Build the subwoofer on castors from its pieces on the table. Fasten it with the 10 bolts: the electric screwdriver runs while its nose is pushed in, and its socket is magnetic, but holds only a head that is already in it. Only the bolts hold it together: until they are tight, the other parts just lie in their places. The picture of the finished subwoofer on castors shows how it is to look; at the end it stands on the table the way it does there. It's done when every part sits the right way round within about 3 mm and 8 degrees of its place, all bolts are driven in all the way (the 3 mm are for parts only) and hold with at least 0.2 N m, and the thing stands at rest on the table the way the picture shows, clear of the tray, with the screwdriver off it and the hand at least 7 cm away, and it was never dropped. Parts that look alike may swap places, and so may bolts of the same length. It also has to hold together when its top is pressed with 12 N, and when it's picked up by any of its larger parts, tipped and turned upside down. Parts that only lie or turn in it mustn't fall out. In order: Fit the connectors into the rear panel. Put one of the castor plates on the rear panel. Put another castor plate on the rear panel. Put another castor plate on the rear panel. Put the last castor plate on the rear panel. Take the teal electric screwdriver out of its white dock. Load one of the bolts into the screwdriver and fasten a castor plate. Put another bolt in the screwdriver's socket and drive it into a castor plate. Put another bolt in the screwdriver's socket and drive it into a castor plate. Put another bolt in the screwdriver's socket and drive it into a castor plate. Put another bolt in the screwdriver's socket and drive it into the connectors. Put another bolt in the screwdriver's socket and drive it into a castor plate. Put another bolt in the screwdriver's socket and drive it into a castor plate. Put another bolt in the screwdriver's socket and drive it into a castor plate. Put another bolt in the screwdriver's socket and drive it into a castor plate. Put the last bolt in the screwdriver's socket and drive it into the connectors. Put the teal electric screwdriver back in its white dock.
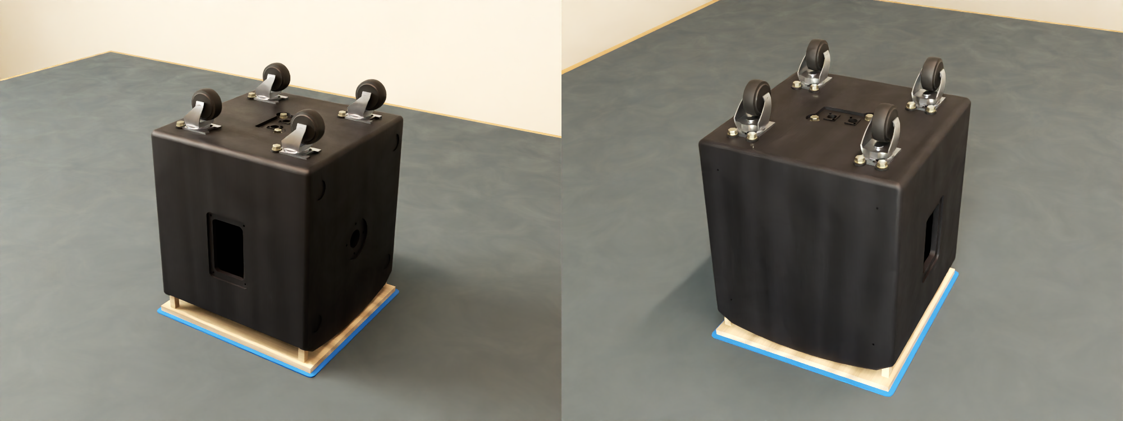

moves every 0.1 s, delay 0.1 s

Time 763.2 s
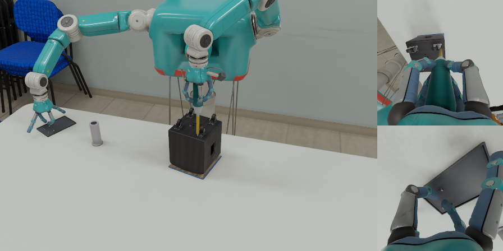C533 R339723603500600500583500444011t500488611i596500608m500513611r405500610e367632659 L508650525500600500519500402026t500520622i520500622m500480622r479500622e561573569

L500497501i458503463m503539469r540504467
Li458503463m503539469r540504467
Li458503463m503539469r540504467
Li458503462m503539469r540504467
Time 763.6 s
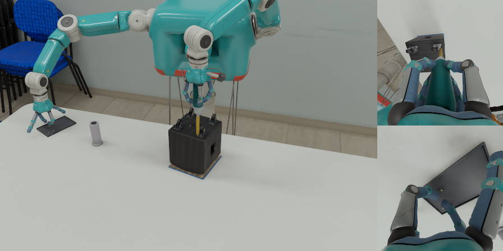C533 R339723603500600500583500444011t500488611i596500608m500513611r405500610e367632659 L508650524500600500519500402026t500520622i520500622m500480622r479500622e561573569

Li458503462m503539469r540504467
Li458503463m503539469r540504467
Li458503463m503539469r540504467
Li458503463m503539469r540504467
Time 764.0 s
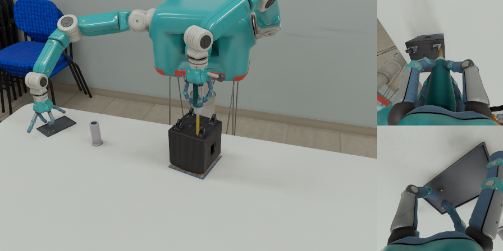C533 R339723603500600500583500444011t500488611i596500608m500513611r405500610e367632659 L508650524500600500519500402026t500520622i520500622m500480622r479500622e561573569

Li458503462m503539469r540504467
Li458503462m503539469r540504467
Li458503463m503539469r540504467
Li458503463m503539469r540504467
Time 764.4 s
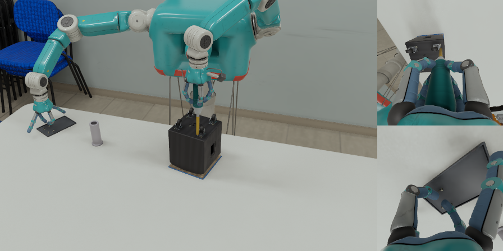C533 R339723603500600500583500444011t500488611i596500608m500513611r405500610e367632659 L508650524500600500519500402026t500520622i520500622m500480622r479500622e561573569

Li458503463m503539469r540504467
Li458503462m503539469r540504467
Li458503462m503539469r540504467
Li458503463m503539469r540504467
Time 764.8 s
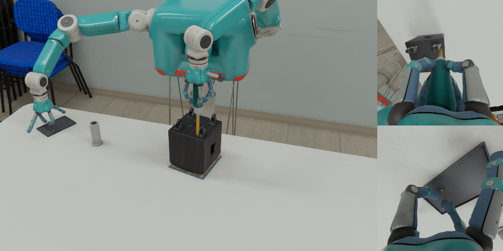C533 R339723603500600500583500444011t500488611i596500608m500513611r405500610e367632659 L508650524500600500519500402026t500520622i520500622m500480622r479500622e561573569

Li458503463m503539469r540504467
Li458503463m503539469r540504467
Li458503462m503539469r540504467
Li458503462m503539469r540504467
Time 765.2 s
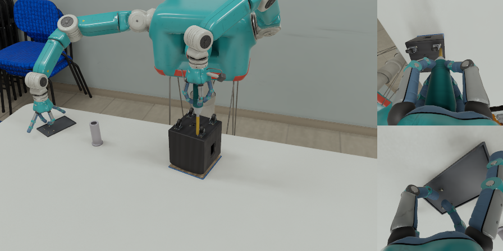C533 R339723603500600500583500444011t500488611i596500608m500513611r405500610e367632659 L508650524500600500519500402026t500520622i520500622m500480622r479500622e561573569

Li458503463m503539469r540504467
L500498501i458503463m503539469r540504467
L499498501i458503463m503539469r540504467
L498499501i458503463m503539469r540504467
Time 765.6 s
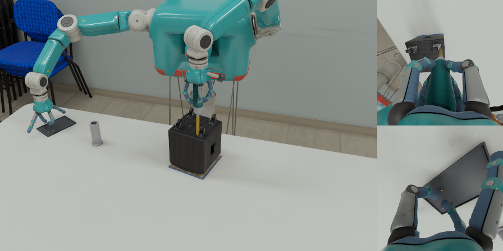C533 R339723603500600500583500444011t500488611i596500608m500513611r405500610e367632659 L508650524500600500519500402026t500520622i520500622m500480622r479500622e560573569

L498499500i458503463m503539469r540504467
L500499501i458503463m503539469r540504467
L501498503i458503463m503539469r540504467
L502496503499500500500i458503463m503539469r540504467
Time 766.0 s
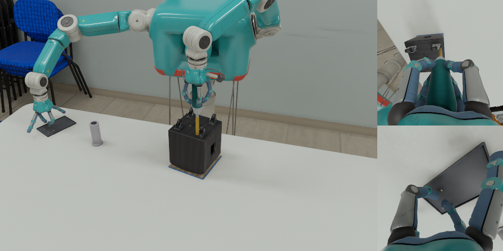C533 R339723603500600500583500444011t500488611i596500608m500513611r405500610e367632659 L507650525500600500519500402026t500520622i520500622m500480622r479500622e560573569

L502497503i458503462m503539469r540504467
L503498501i458503462m503539469r540504467
L503498499i458503462m503539469r540504467
L501498498i458503462m503539469r540504467
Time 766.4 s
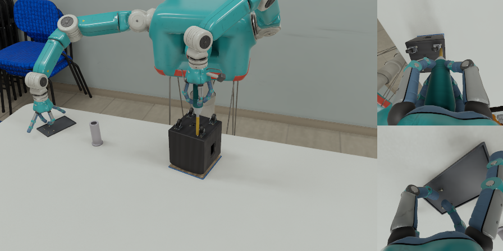C533 R339723603500600500583500444011t500488611i596500608m500513611r405500610e367632659 L508650525500600499519499402026t500520622i520500622m500480622r479500622e561573569

L500498499i458503462m503539469r540504467
L498498500i458503462m503539469r540504467
L498499500i458503462m503539469r540504467
L499499501i458503463m503539469r540504467
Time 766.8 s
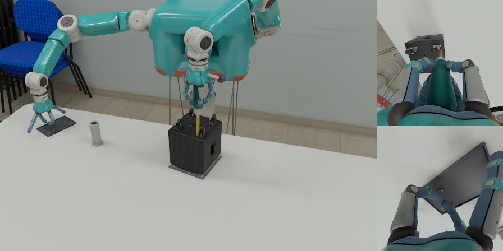C533 R339723603500600500583500444011t500488611i596500608m500513611r405500610e367632659 L508651524500600500519500402026t500520622i520500622m500480622r479500622e560574569

L501499503i458503463m503539469r540504467
Li458503463m503539469r540504467
Li458503463m503539469r540504467
Li458503463m503539469r540504467
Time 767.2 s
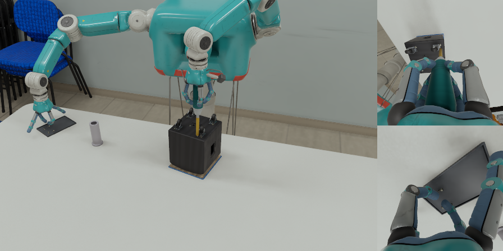C533 R339723603500600500583500444011t500488611i596500608m500513611r405500610e367632659 L508651525500600499519499402026t500520622i520500622m500480622r479500622e560573569

Li458503463m503539469r540504467
Li458503463m503539469r540504467
Li458503462m503539469r540504467
Li458503462m503539469r540504467e516514486
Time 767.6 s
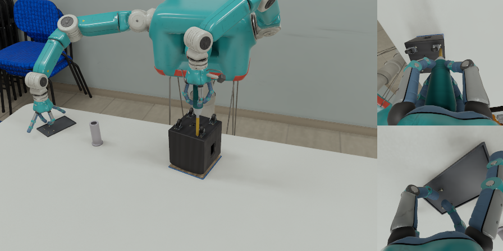C533 R339723603500600500583500444011t500488611i596500608m500513611r405500610e367632659 L508651525500600499519499402026t500520622i520500622m500480622r479500622e560573569

Li458503463m503539469r540504467
Li458503463m503539469r540504467
L500498501i458503463m503539469r540504467
Li458503462m503539469r540504467
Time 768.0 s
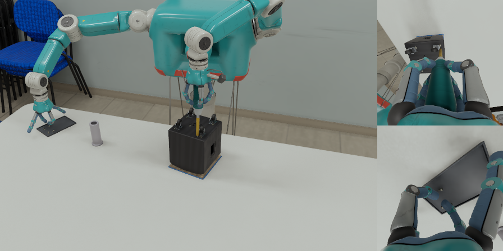C533 R339723603500600500583500444011t500488611i596500608m500513611r405500610e367632659 L508651525500600499519499402026t500520622i520500622m500480622r479500622e565577565

Li458503462m503539469r540504467
Li458503463m503539469r540504467
Li458503463m503539469r540504467
Li458503462m503539469r540504467
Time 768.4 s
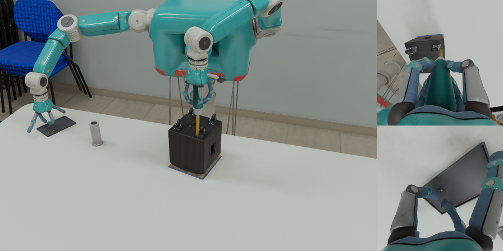C533 R339723603500600500583500444011t500488611i596500608m500513611r405500610e367632659 L508651525500600499519500402026t500520622i520500622m500480622r479500622e565577565

Li458503462m503539469r540504467
Li458503463m503539469r540504467
Li458503463m503539469r540504467
Li458503462m503539469r540504467
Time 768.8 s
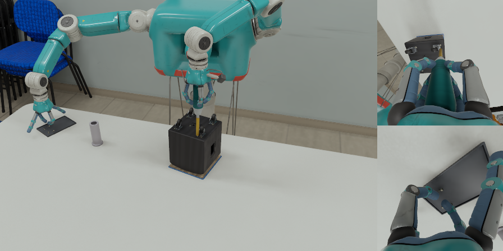C533 R339723603500600500583500444011t500488611i596500608m500513611r405500610e367632659 L508651525500600499519499402026t500520622i520500622m500480622r479500622e565577565

Li458503462m503539469r540504467
Li458503462m503539469r540504467
L500500501i458503463m503539469r540504467
L500501501i458503463m503539469r540504467
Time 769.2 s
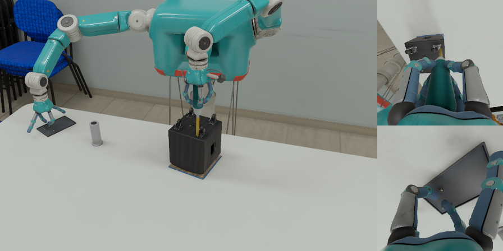C533 R339723603500600500583500444011t500488611i596500608m500513611r405500610e367632659 L508651525500600499519499402026t500520622i520500622m500480622r479500622e565577565

L500502501i458503463m503539469r540503467
L500503500i458503463m503539469r540503467
Li458503463m503539469r540503467
Li458503463m503539469r540503467
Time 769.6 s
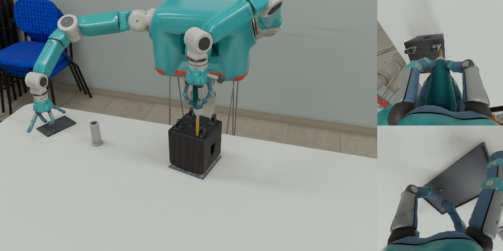C533 R339723603500600500583500444011t500488611i596500608m500513611r405500610e367632659 L508652525500600499519499402026t500520622i520500622m500480622r479500622e564577565

L501501501i458503463m503539469r540503467
Li458503463m503539469r540503467
Li458503463m503539469r540503467e503504497
L501502500i458503463m503539469r540503467
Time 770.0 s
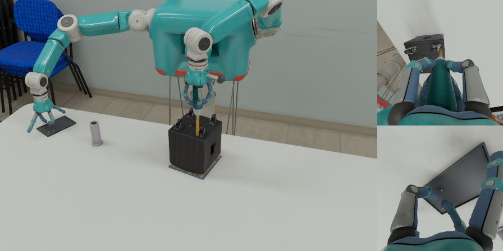C533 R339723603500600500583500444011t500488611i596500608m500513611r405500610e367632659 L508652525500600499519499402026t500520622i520500622m500480622r479500622e565578565

L501503500i458503463m503539469r540503467
Li458503463m503539469r540503467
L500502501i458503463m503539469r540503467
L500503501i458503463m503539469r540503467
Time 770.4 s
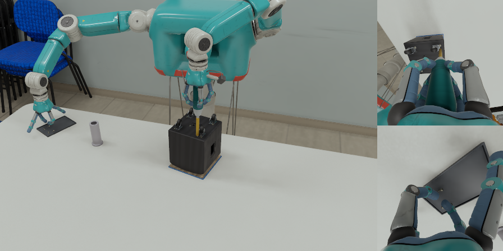C533 R339723604500600500583500444011t500488611i596500608m500513611r405500610e367632659 L508652525500600499520499402026t500520622i520500622m500480622r479500622e565578565

Li458503463m503539469r540503467
Li458503463m503539469r540503467
Li458503463m503539469r540503467
L501503501i458503463m503539469r540503467
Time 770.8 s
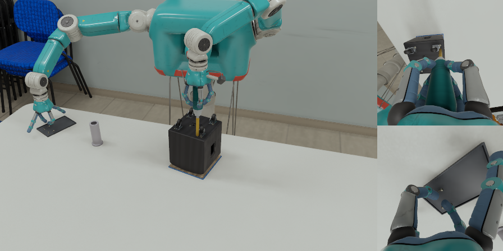C533 R339723603500600500583500444011t500488611i596500608m500513611r405500610e367632659 L508652525500600499520499402026t500520622i520500622m500480622r479500622e565578564

Li458503463m503539469r540503467
Li458503463m503539469r540503467
R500499500 Li458503462m503539469r540503467
L500503500i458503462m503539469r540503467
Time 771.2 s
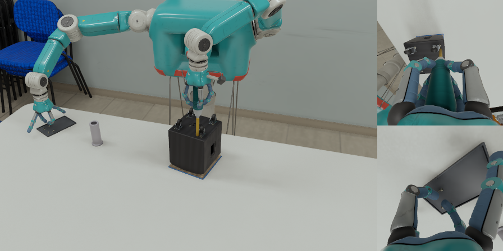C533 R339723604500600500583500444011t500488611i596500608m500513611r405500610e367632659 L508652525500600499520499402026t500520622i520500622m500480622r479500622e565578564

Li458503462m503539469r540503467
Li458503463m503539469r540503467
R500500501500499500500 Li458503463m503539469r540503467
R500503501500498500500 L501503501i458503463m503539469r540503467
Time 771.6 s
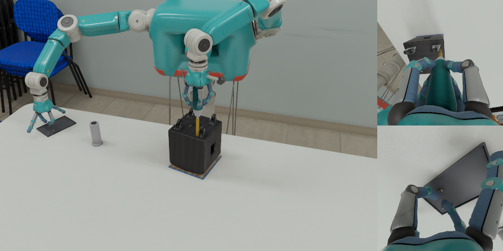C533 R339723603500600500583500445011t500488611i596500608m500513611r405500610e367632659 L508653525500600499520499402026t500520622i520500622m500480622r479500622e565578564

R500504501500498500500 Li458503463m503539469r540503467
R499504501500498500500 Li458503462m503539469r540503467
R499504502500498500500 Li458503462m503539469r540503467
R500504502500498500500 L500503500i458503463m503539469r540503467
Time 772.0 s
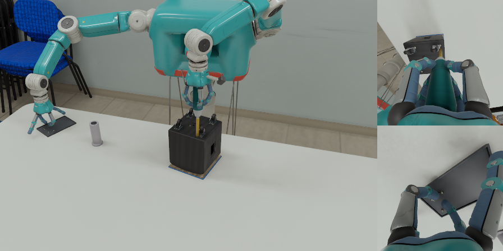C533 R338726604500600500585500448011t500488611i596500608m500513611r405500610e367634658 L508653525500600499520499402026t500520622i520500622m500480622r479500622e565578564

R500504501 Li458503463m503539469r540503467
R500504500500499500500 L501503501i458503462m503539469r540503467
R500504500 Li458503462m503539469r540503467
R500504500 L501503501i458503462m503539469r540503467
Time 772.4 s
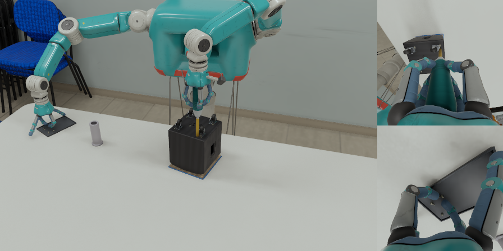C533 R338728604500600500586500449011t500488611i596500608m500513611r405500610e367636658 L508653525500600499520499402026t500520622i520500622m500480622r479500622e565578564

R500505500 Li458503462m503539469r540503467
R500499500 Li458503463m503539469r540503467
Li458503462m502540469r540503467
Li458503462m502540469r540503467
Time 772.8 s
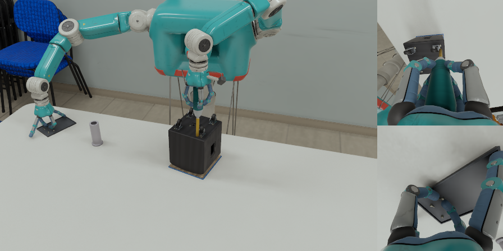C533 R338729604500600500586500449011t500488611i596500608m500512611r405500610e367636658 L508653525500600499520499402026t500520622i520500622m500480622r479500622e565578564

Li458503463m502539469r540503467
Li458503463m502539469r540503467
Li458503463m502539469r540503467
Rt500499501 Li458503462m502540469r540503467
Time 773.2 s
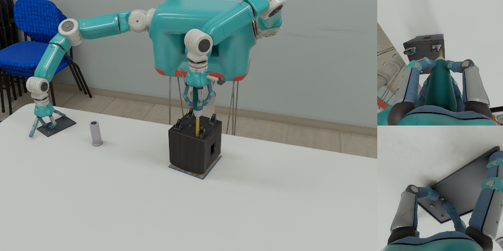C533 R338729604500600500586500449011t500488611i596500608m500512611r405500610e367636658 L508653525500600499520499402026t500520622i520500622m500480622r479500622e565578564

Li458503462m502540469r540503467
Li458503463m502539469r540503467
Li458503463m502539469r540503467
Li458503463m502540469r540503467
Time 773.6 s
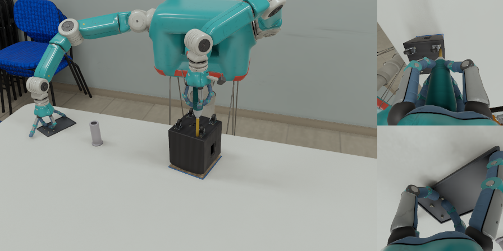C533 R338729604500600500586500449011t500488611i596500608m500512611r405500610e367636658 L508653525500600499520499402026t500520622i520500622m500480622r479500622e565578564

Li458503462m502540469r540503467
Li458503462m502540469r540503467
Li458503463m502539469r540503467
Li458503463m502539469r540503467
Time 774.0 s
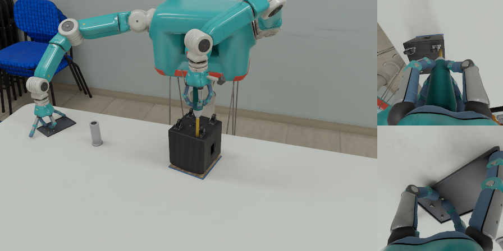C533 R338729604500600500586500449011t500488611i596500608m500512611r405500610e367636658 L508653525500600499520499402026t500520622i520500622m500480622r479500622e565578564

Li458503463m502540469r540503467
Li458503462m502540469r540503467
Li458503462m502540469r540503467
Li458503463m502540469r540503467
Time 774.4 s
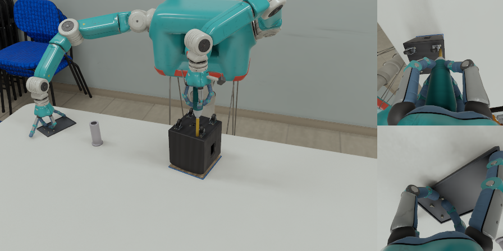C533 R338729604500600500586500449011t500488611i596500608m500512611r405500610e367636658 L508653525500600499520499402026t500520622i520500622m500480622r479500622e565578564

Rt500498501 Li458503463m502540469r540503467
Li458503463m502540469r540503467
Li458503463m502540469r540503467
Li458503463m502540469r540503467
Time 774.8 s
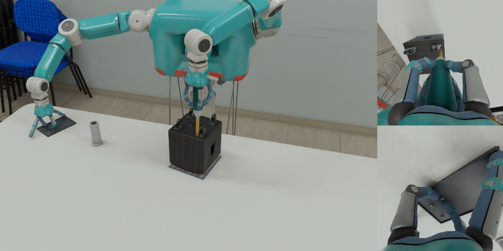C533 R338729604500600500586500449011t500488611i596500608m500512611r405500610e367636658 L508653525500600499520499402026t500520622i520500622m500480622r479500622e565578564

Li458503463m502540469r540503467
Li458503463m502540469r540503467
Li458503463m502540469r540503467
R500500500 Li458503463m502540469r540503467
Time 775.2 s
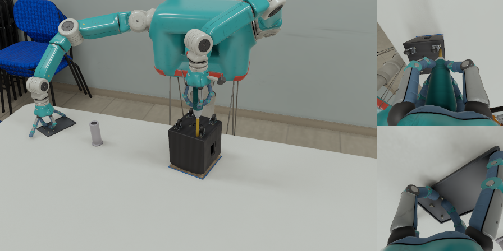C533 R338729604500600500586500449011t500488611i596500608m500512611r405500610e367636658 L508653525500600499520499402026t500520622i520500622m500480622r479500622e565578564

Li458503463m502540469r540503467
Rt500499502 Li458503462m502540469r540503467
R500501500t500504501m500495500 Li458503462m502540469r540503467
R500501501t500505500 Li458503463m502540469r540503467
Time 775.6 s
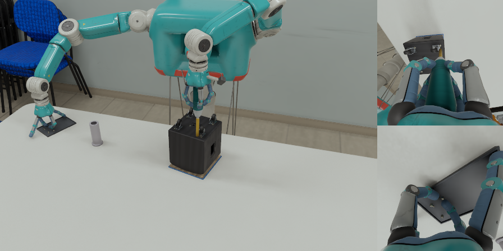C533 R338729604500600500586500449011t500488611i596500608m500512611r405500610e367636658 L508653525500600499520499402026t500520622i520500622m500480622r479500622e565578564

Rt500505500m500495500 Li458503463m502540469r540503467
Rt500505500m500495500 Li458503463m502540469r540503467
Rt500505500m500495500 Li458503463m502540469r540503467
Rt500500499m500499499r499500499 Li458503463m502540469r540503467
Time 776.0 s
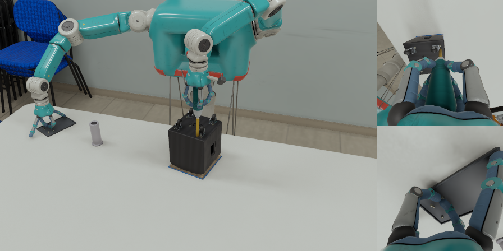C533 R338729604500600500586500449000t500495611i596500608m500506611r405500610e367636658 L508653525500600499520499402026t500520622i520500622m500480622r479500622e565578564

R500501500t500501498i498500502m500496497r501500500 Li458503462m502540469r540503467
Rt500502497i497500503m500495496r502500502 Li458503463m502540469r540503467
Ri495500504r503500502 Li458503463m502540469r540503467
Rt500503498i495500504r503500502 Li458503463m502540469r540503467
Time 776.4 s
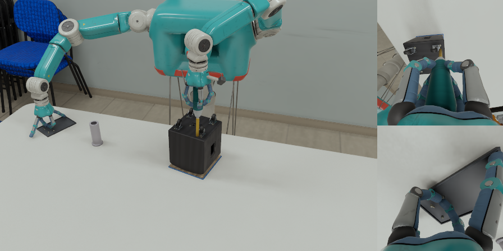C533 R338729604500600500586500449000t500494610i594500611m500506610r408500612e367637658 L508653525500600499520499402026t500520622i520500622m500480622r479500622e565578564

Rt500504498i495500504m500494496r504500503 Li458503462m502540469r540503467
Ri495500504r506500504 Li458503462m502540469r540503467
Ri495500504m500493495 Li458503463m502540469r540503467
Rt500504497i495500504r506500504 Li458503463m502540469r540503467
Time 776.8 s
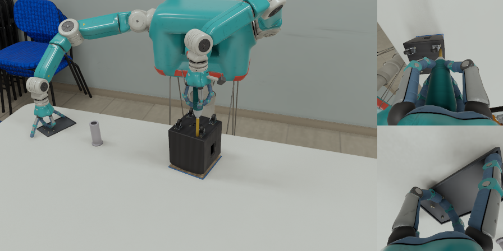C533 R338729604500600500586500449000t500495610i592500612m500506611r411500615e368637658 L508653525500600499520499402026t500520622i520500622m500480622r479500622e565578564

Li458503463m502540469r540503467
Rr506500504 Li458503463m502540469r540503467
Li458503462m502540469r540503467
Li458503462m502540469r540503467
